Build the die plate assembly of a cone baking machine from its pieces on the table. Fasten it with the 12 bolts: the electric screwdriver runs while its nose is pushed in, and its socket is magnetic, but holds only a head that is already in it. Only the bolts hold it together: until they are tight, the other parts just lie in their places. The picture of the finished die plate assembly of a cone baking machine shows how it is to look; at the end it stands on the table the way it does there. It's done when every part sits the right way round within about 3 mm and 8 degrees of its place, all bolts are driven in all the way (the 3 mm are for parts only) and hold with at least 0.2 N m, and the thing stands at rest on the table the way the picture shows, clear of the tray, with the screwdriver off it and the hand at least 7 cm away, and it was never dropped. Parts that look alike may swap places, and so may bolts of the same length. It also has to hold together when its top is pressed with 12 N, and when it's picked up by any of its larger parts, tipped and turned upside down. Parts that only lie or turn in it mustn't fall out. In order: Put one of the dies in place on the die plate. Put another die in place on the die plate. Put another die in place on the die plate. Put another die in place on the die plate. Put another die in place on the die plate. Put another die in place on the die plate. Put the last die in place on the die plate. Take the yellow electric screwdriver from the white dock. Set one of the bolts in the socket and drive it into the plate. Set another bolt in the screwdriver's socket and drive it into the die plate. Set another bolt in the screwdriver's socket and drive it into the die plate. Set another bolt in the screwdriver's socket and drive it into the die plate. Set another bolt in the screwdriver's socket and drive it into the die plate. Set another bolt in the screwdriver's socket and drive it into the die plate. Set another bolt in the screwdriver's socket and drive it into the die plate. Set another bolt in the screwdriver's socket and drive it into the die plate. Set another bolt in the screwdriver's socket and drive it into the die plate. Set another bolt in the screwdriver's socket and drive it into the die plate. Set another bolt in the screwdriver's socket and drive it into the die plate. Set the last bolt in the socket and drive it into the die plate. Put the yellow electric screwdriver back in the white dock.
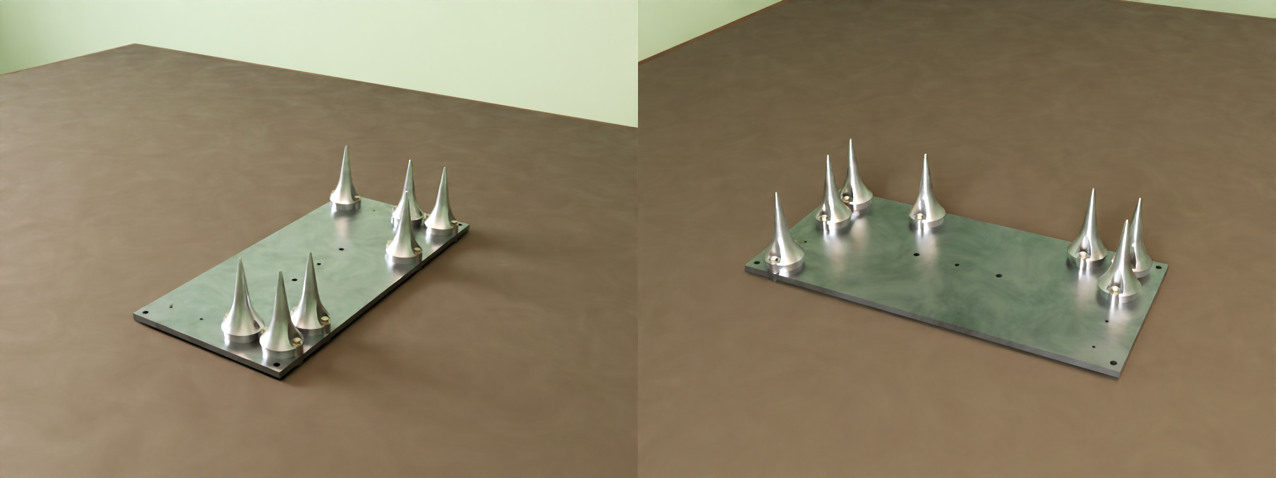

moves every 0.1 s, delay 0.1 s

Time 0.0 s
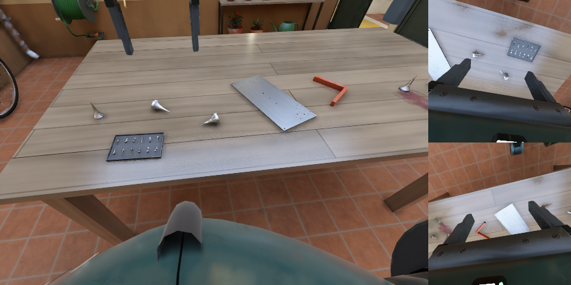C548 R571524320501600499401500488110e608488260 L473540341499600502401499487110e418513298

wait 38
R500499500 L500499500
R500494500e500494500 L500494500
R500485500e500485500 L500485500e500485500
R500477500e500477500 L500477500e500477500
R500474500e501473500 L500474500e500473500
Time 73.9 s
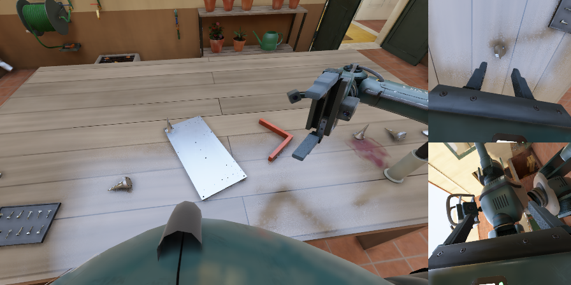C548 R532554303430494429510598482110e617551285 L334602322498600499508500400050e366538255

L507527502500493500500
L508529502500493500500
L506527501500494500500
L503523500500496500500
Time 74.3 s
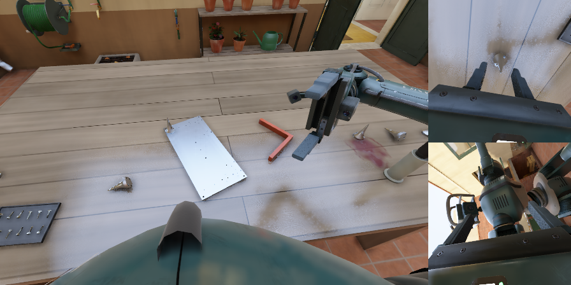C548 R532554303430494429510598482110e617551285 L337613322498600499518499402050e367542256

L501516500
L500510501
L500505501
hold
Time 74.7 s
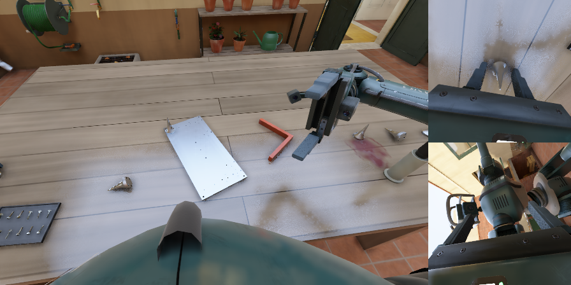C548 R532554303430494429510598482110e617551285 L338620323498600499522499402050e367544258

hold
hold
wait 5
L500500500500500500493
hold
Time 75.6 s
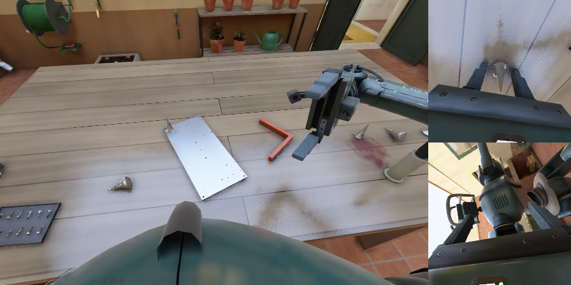C548 R532554303430494429510598482110e617551285 L338621323498600499522499402049e367544258

L500500500500500500493
L500500500500500500493
hold
L500500500500500500493
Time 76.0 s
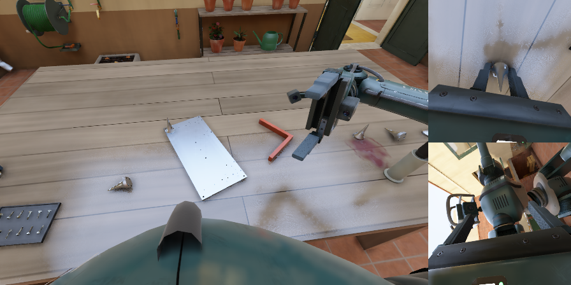C548 R532554303430494429510598482110e617551285 L338621323498600499522499402036e367544258

hold
L500500501500500500493
hold
hold
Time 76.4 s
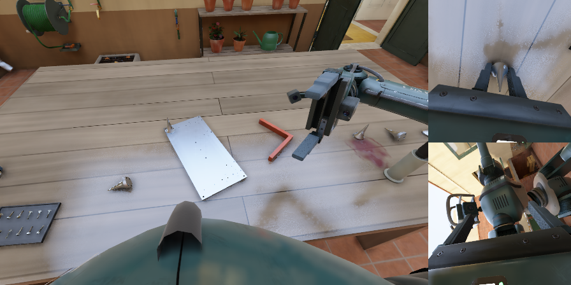C548 R532554303430494429510598482110e617551285 L337621323498600499522499402032e367545258

L500500500
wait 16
R500499500 L500495500
R500497500 L500489500
R500493500 L500478500e498488496
R501490499 L501469500
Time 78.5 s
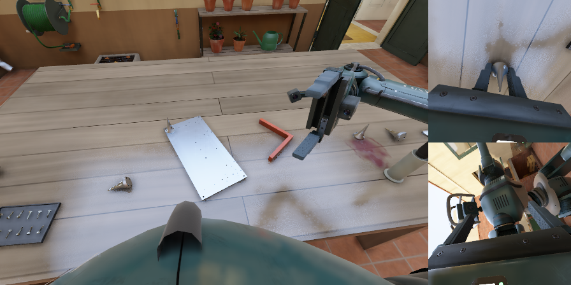C548 R532553303430494428510598482110e617551285 L337617323498600499522499402032e367543257

R501490499 L501469500
R500493500 L501477499
R499495500 L500486500
R499497500
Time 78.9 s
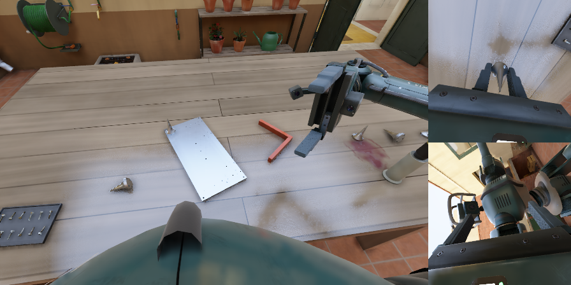C548 R532551303430494429510598482110e617550284 L338608323498600499522500402032e366540255

R500499500
hold
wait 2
B500499500
B500496500
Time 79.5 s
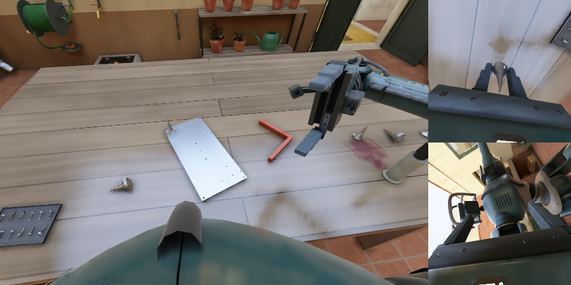C548 R532551303430494428510598482110e617550284 L338607323498600499522499402032e366540255

B500491500
B500485500
B500480499
B500475499
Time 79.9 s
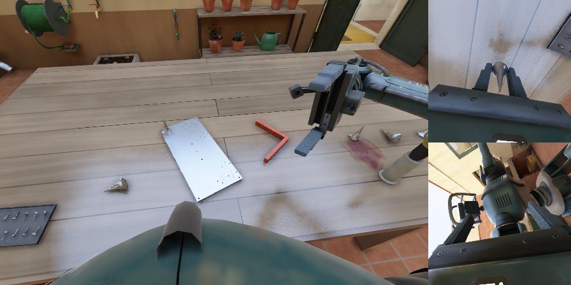C548 R532551303430494429510598482110e616550284 L338608323498600499522499402032e365540255

B500471499
B500468500
B501465500
B501463500
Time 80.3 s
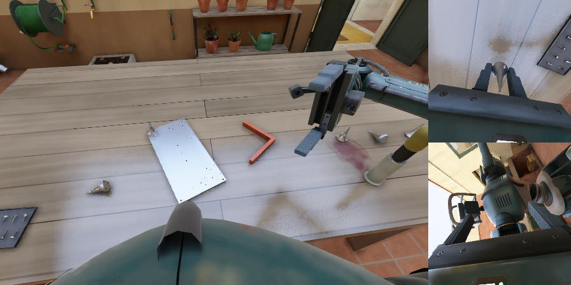C548 R532551303430494429510598482110e616550284 L338608323498600499522499402032e364540255

B500462499
B500463499
L500499499 B500463499
B500465499
